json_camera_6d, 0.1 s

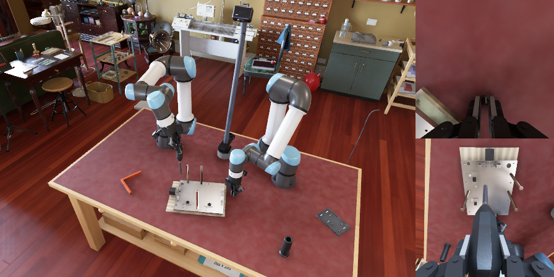R -140 42 1364, 31 77 55, 9 -60 79, 32. L 149 310 1613, -2 79 61, 70 45 -56, 9. Camera 1252, 2 -79 -61
{"right": {"position": [-0.140, 0.042, 1.364], "rotation": [-0.946, 0.196, 0.258, 0.092, -0.602, 0.793], "gripper": 0.032}, "left": {"position": [0.149, 0.310, 1.613], "rotation": [0.717, -0.417, 0.559, 0.697, 0.446, -0.561], "gripper": 0.009}}

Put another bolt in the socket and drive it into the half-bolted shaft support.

{"right": {"position": [-0.141, 0.041, 1.364], "rotation": [-0.946, 0.197, 0.259, 0.092, -0.601, 0.794], "gripper": 0.022}, "left": {"position": [0.149, 0.310, 1.614], "rotation": [0.717, -0.417, 0.559, 0.697, 0.446, -0.562], "gripper": 0.010}}
